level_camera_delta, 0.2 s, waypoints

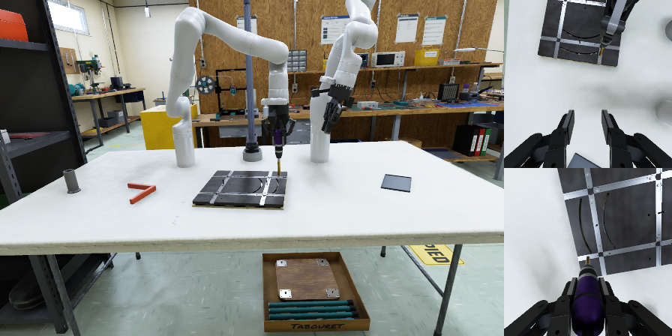R 93 254 1049, 0 100 0, -94 0 34, 31. L 265 200 1000, -30 95 0, 2 0 100, 40. Camera 430, -1 33 94, 100 4 0

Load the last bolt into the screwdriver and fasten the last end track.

R499499501500500500490 L529477493499500474500
